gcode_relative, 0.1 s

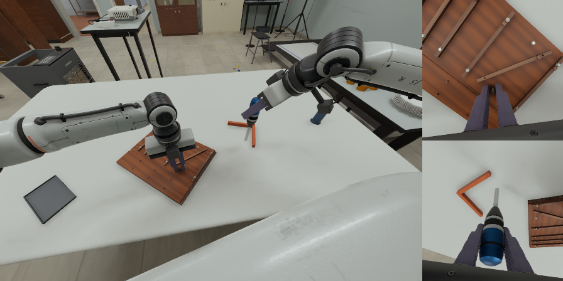R 459 -285 180, 51 18 -84, -33 95 0, 37. L 418 -4 36, 0 1 -100, -3 -100 -1, 14. Base. Head -20 50. Camera 142 -26 490, 60 -22 -77, -34 -94 0

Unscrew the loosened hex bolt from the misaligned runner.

T1 G91 G1 X0.0 Y0.0 Z0.0 A0.0 B0.0 C0.0 S27.4
T2 G91 G1 X-0.1 Y0.3 Z0.4 A0.1 B0.0 C-11.9 S13.9
